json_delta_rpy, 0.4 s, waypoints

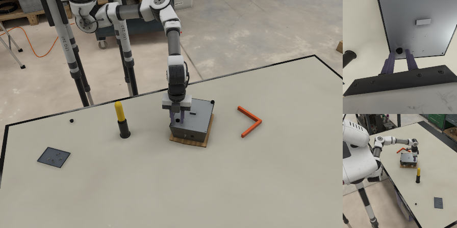R 772 249 111, 6 -3 -100, 43 90 0, 30. Base. Camera 1526 21 954, -67 18 -72, 30 95 -4

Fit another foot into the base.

{"arm": {"position": {"x": 3.2, "y": -1.7, "z": -5.2}, "rotation": {"roll": 6.7, "pitch": 13.9, "yaw": 0.8}}, "base": {"forward": 0.0, "left": 0.2, "turn_left": 0.0}}
